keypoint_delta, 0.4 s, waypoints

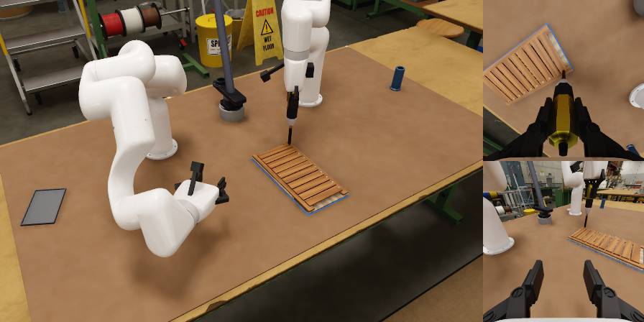R -92 754 826, 33 19 93, 94 0 -33, 60. L 162 688 1154, 0 100 1, -2 -1 100, 33. Camera 900, 0 64 77, 100 1 0

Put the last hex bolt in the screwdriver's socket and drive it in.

R500501500501499501501499501 L499506501502501466502501532
